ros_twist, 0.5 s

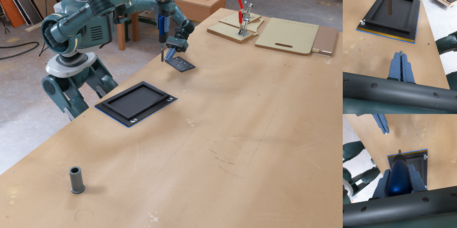R 419 52 297, 0 -1 -100, 99 -17 0, 35. L 398 141 93, -8 -84 -54, -98 15 -8, 2. Base. Camera 1247 -1395 991, -38 72 -58, 88 48 2

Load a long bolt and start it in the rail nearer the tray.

right_twist: {linear: {x: 0.000, y: 0.000, z: 0.000}, angular: {x: 0.00, y: 0.00, z: 0.00}}
right_gripper: {position: 0.000}
left_twist: {linear: {x: 0.037, y: -0.116, z: -0.002}, angular: {x: -0.91, y: 0.20, z: 0.21}}
left_gripper: {position: 0.000}
cmd_vel: {linear: {x: 0.000, y: 0.000}, angular: {z: 0.000}}
